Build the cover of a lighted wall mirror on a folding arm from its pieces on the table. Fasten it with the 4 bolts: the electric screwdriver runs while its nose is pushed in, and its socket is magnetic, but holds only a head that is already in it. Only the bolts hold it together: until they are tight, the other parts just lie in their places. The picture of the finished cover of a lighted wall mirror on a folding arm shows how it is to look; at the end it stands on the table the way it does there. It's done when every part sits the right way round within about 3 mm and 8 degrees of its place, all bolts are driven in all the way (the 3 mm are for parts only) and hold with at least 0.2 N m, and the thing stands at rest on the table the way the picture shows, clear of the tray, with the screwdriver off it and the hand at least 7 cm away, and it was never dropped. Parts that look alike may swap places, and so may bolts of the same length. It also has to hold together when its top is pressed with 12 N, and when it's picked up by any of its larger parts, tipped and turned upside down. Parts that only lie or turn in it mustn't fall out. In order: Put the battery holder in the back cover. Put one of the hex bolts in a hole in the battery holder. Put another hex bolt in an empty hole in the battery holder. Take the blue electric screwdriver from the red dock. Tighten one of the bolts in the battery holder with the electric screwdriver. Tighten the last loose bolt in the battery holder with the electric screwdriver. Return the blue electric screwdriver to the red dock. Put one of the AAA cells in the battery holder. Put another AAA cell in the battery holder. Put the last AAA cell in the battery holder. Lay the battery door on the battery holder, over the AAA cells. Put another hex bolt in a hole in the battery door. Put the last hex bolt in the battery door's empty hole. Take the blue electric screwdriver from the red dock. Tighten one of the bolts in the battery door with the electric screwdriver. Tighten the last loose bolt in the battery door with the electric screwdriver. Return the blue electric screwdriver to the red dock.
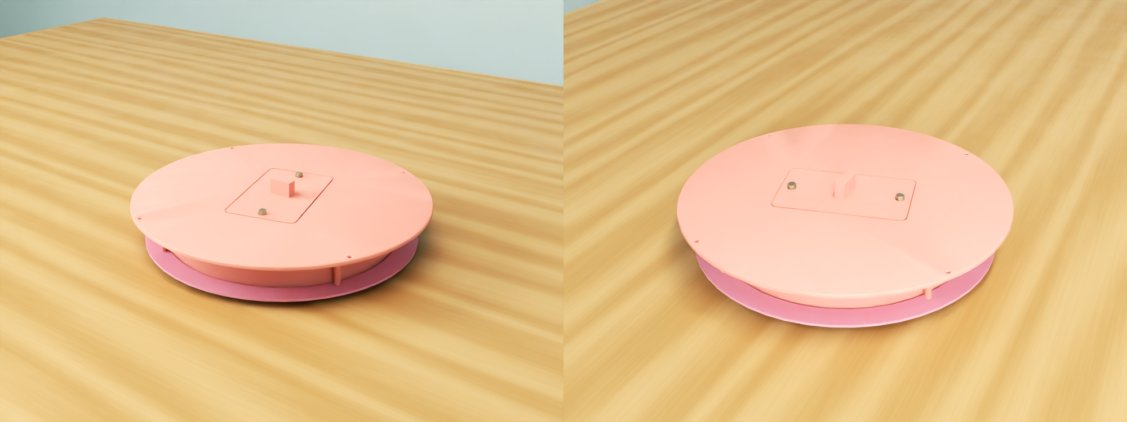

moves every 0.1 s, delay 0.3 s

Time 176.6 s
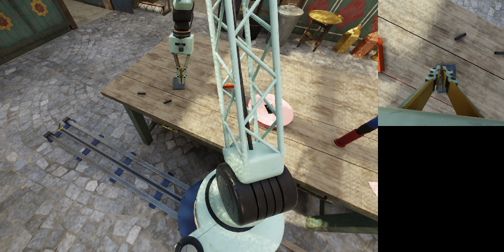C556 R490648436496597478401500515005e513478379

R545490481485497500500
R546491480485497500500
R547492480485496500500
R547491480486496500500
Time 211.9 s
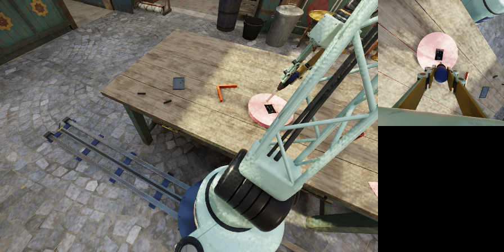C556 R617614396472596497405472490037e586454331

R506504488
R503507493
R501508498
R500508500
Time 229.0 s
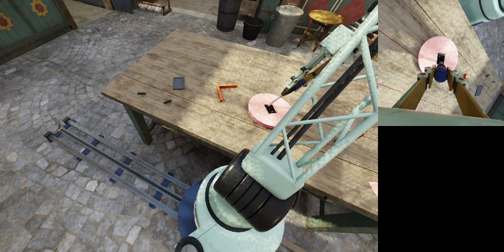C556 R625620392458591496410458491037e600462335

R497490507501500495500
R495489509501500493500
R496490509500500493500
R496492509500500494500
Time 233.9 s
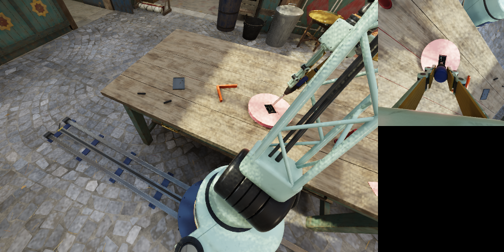C556 R624615387471596498405471490037e589453326

R500508497
R500508500
R500506500
R500504500
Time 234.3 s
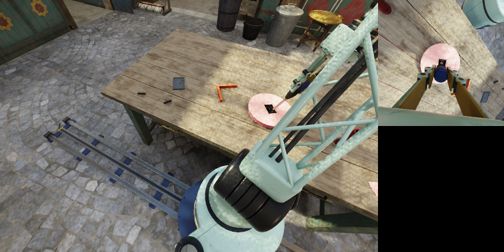C556 R624618383471596497405471490037e590454326

R500502500
R499501500
hold
R498499499
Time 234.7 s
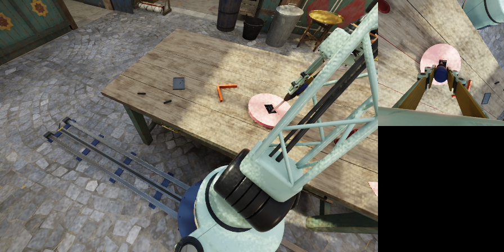C556 R624620383471596497405471490037e591454327

R497500499
hold
R494499500500500498500
R490498500500500495500
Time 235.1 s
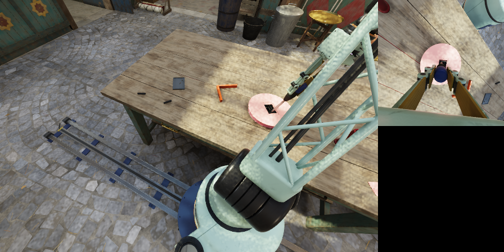C556 R623620383472596498405472490037e591454326

R484497499500500491500
R481497499500499489500
R481497499501499489500
R482497499501500490500
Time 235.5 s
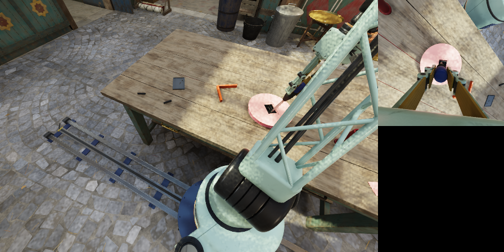C556 R620619383481598498402480490037e583451324

R487498499500500494500
R491498500500500496500
R496498500
R498498500500500500500
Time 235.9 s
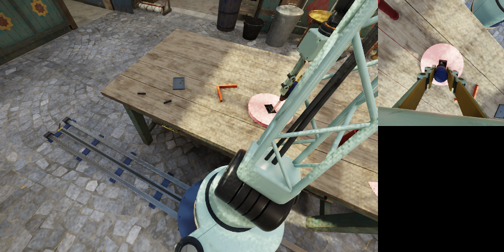C556 R613619382498600500401498489037e571445319

R500499500
hold
hold
hold
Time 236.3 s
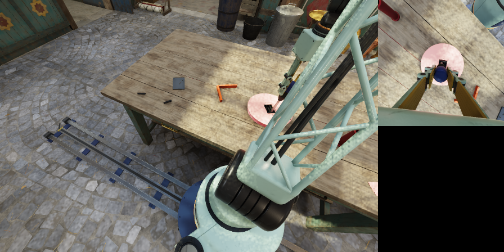C556 R611619382499600499401499489037e569445319

hold
hold
hold
hold
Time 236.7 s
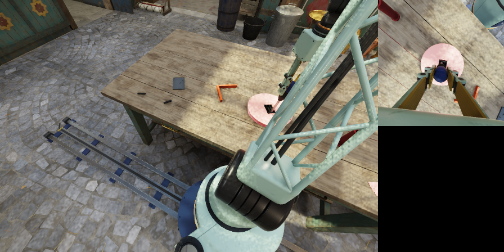C556 R612619382499600499401499489037e569445319

R500499500
R500501500
R500503500
R500504500
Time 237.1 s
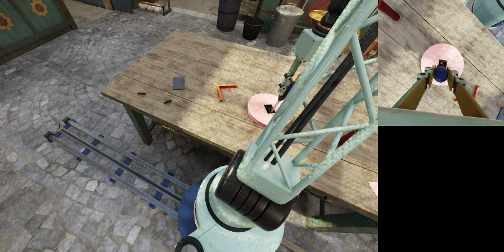C556 R612619382499600499401499489037e569445319

R501505500
R501505500
R500505500
R500504500
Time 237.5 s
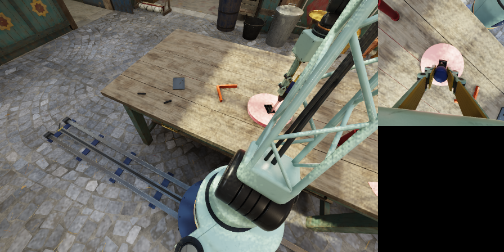C556 R612619382499600499401499489037e570445320

hold
hold
R500504500
hold
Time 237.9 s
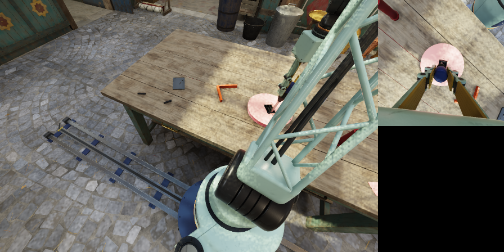C556 R612620382499600499401499489037e570446320

R500504500
hold
R500505500
hold
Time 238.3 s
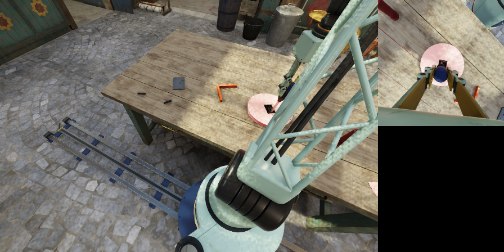C556 R612620382499600499401499489037e570446320

hold
R500505499
R500506500
hold
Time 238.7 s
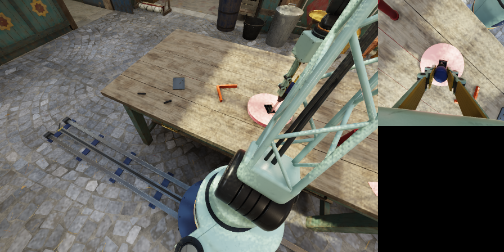C556 R612620382499600499401499489037e571446320

R500506500
hold
hold
hold
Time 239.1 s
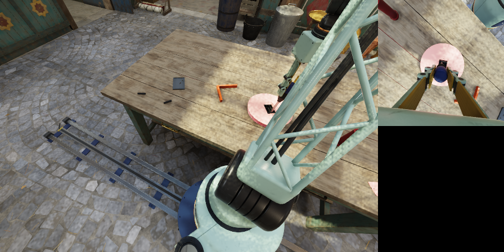C556 R612620382499600499401499489037e571446321

hold
hold
hold
hold
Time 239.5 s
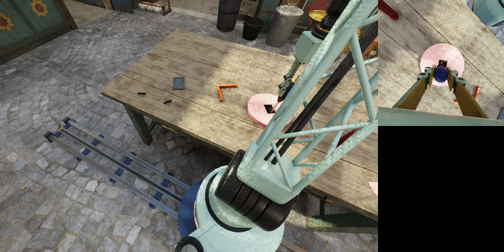C556 R612621382499600499401499489037e571446321

hold
hold
hold
hold
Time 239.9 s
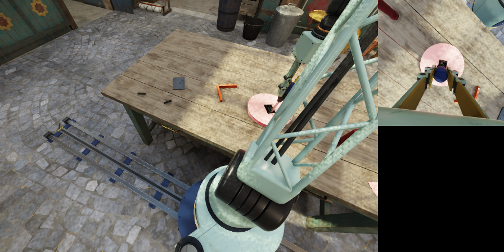C556 R612621382499600499401499489037e571446321

hold
R502506501501501497500
R501503500
hold
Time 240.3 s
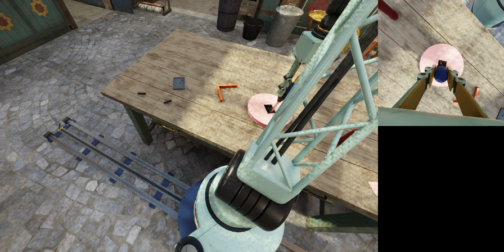C556 R612621382498600499401498488036e571446321

hold
R501503500
hold
hold
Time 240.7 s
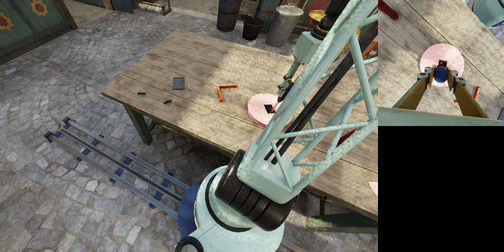C556 R612621382499600499401499489037e571446321

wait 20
R503503501501500499500
R506503501500500501500
R509504502500500503500
R511505501500501504500
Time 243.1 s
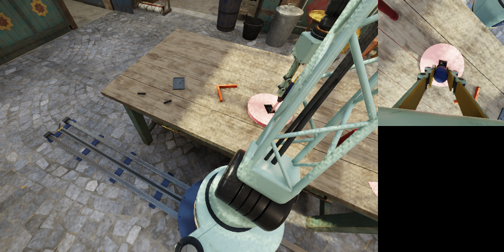C556 R612621382498600499401498489037e571446321

R512505500501501504500
R513504500500501504500
R514505501500500504500
R515505502500500505500
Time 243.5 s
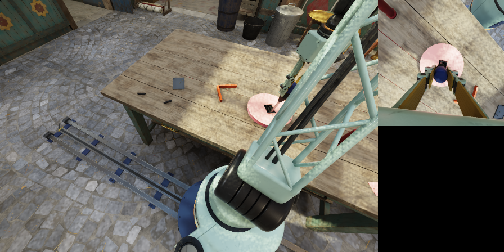C556 R616621383488599498401488490037e578449324

R515506502500500505500
R515506502499500505500
R514506501500500504500
R514506500500501503500
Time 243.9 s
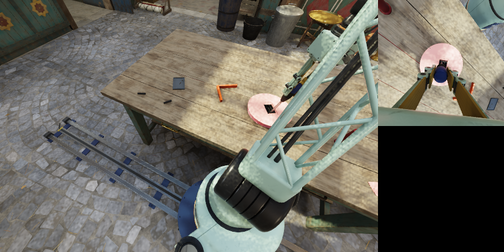C556 R621622384475597497404475489037e588453327

R513506500500501502500
R513506501500500501500
R510506501500500500500
R508506501500500500500
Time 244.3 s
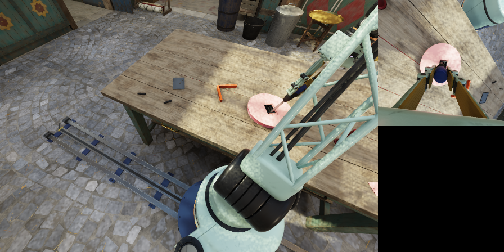C556 R626623384463593496407463490037e600460331

R505503501500500499500
R500498500
R498495499
R499494499
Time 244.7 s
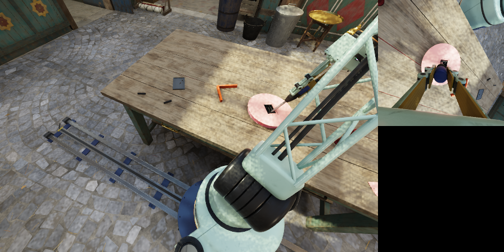C556 R629624384456590495411456491037e606464334

R501495500
R501495500
R500494500
R500493500
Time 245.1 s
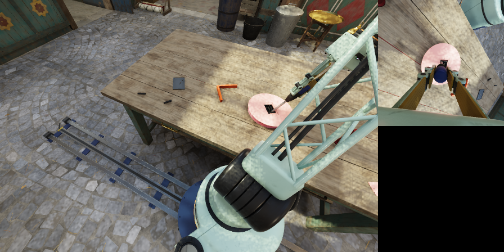C556 R629622384460591496409459490037e602461332

R500495500
hold
hold
hold
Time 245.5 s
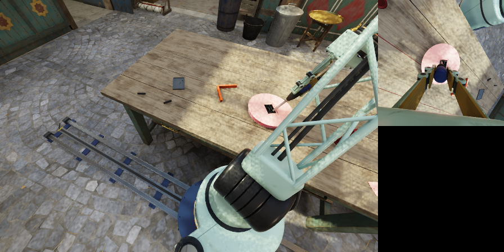C556 R629620384460592496409460490037e601460331

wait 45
R500498500
R500496500
R501493499
R504489497500499499500
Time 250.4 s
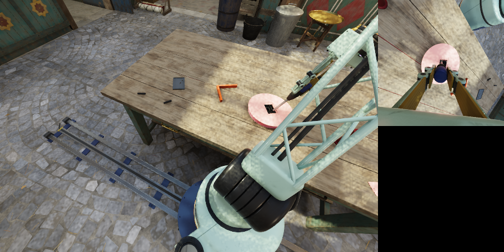C556 R629620384460592496409460490037e601460331

R508484493500497498500
R514479489500496497500
R520476484500495495500
R528475478500493494500
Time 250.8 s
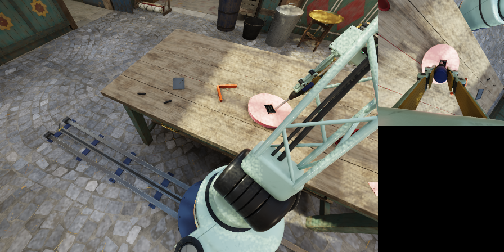C556 R631616383462592495409461489037e599458328

R533475474501491492500
R537476472501490492500
R538476469501490491500
R539480469501490490500
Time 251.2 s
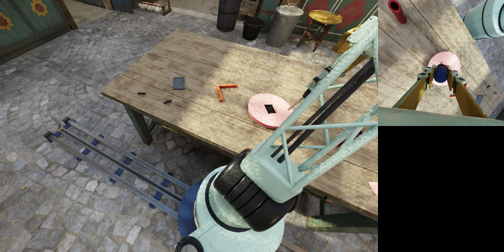C556 R641607374470595494407469479037e595454320

R539483468501490490500
R540486469502490490500
R540488469502490491500
R539491469502490491500
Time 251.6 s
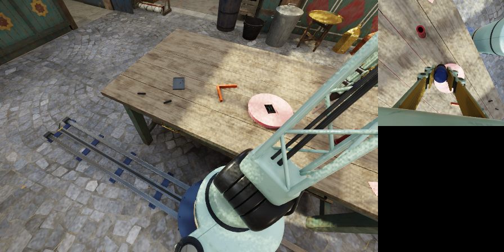C556 R657598362482598494408481465037e593449310

R537494471502491491500
R531496474502492492500
R525497479502494494500
R517498486501496495500
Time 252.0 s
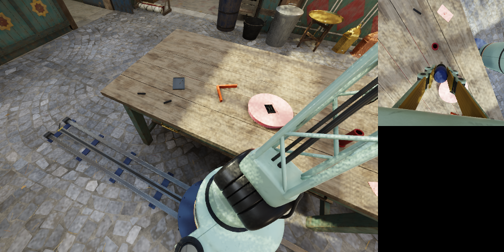C556 R673594349493600498412493452037e592447302

R511499491500497497500
hold
hold
hold
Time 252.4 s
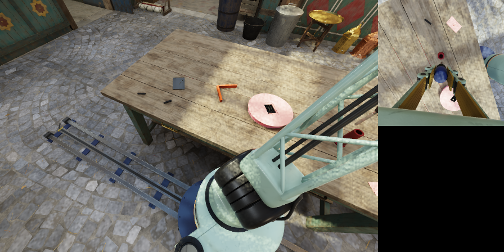C556 R681594343499600501416500446037e592446298

R500499500500500499500
hold
hold
hold
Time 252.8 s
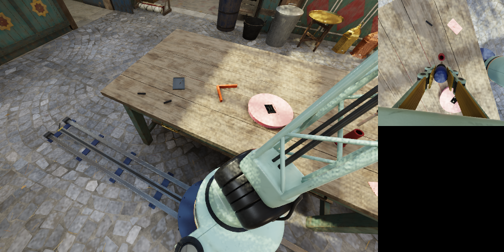C556 R682594343500600500416500446037e592446298

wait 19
R502500498
R504502495
R507505490501500500500
R508509487502500500500
R507516488
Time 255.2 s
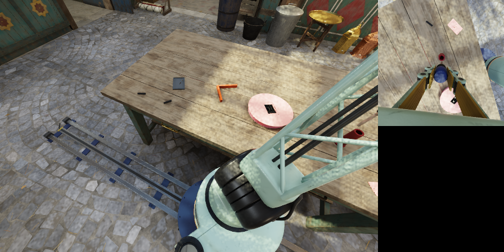C556 R682594342500600500416500446037e592446298

R504524491
R502531496
R501535499
R500538501500500499500
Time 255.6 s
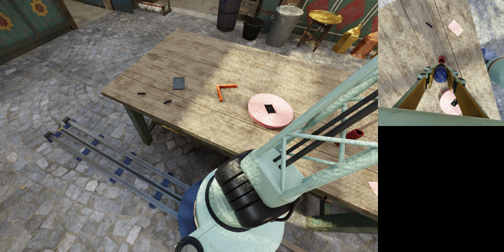C556 R685602337500600502416501446037e597448297

R500535501
R498526500
R499518500
R499509499
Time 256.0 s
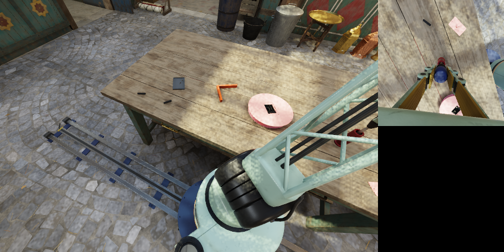C556 R686617337500600502416501446037e605452301

R500505500
hold
hold
hold
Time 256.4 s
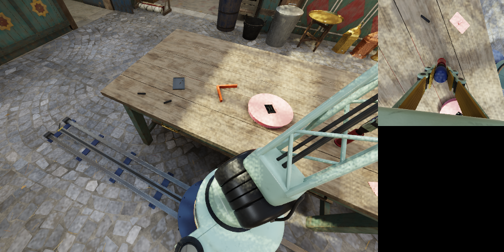C556 R685623337501600502416502446037e608454302

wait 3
R500500500
R500502499
R500504499
R500504500500500500515
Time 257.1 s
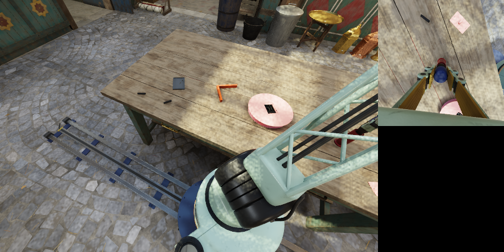C556 R685623337501600502416502446037e608454302

R501503500500500500503
R501501500500500500525
hold
hold
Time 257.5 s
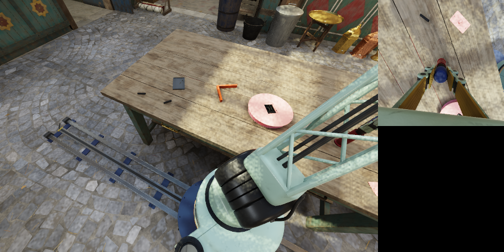C556 R685625337500600502416501446039e610455302

hold
hold
hold
hold
